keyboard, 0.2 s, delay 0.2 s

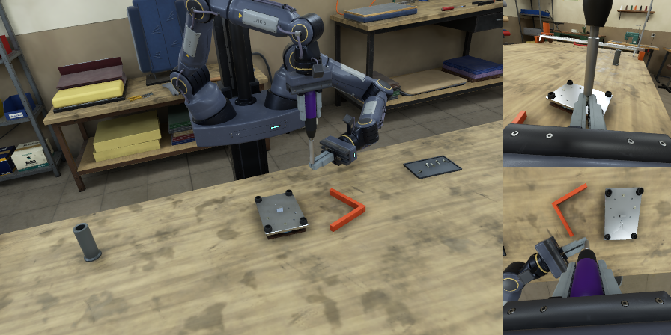R 112 406 959, 0 100 0, -97 0 -23, 32. L 120 570 963, -83 13 -55, -55 -1 83, 3. Base. Camera 688, -6 50 86, 99 12 0

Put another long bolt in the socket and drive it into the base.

R> r1 x32 L> x3
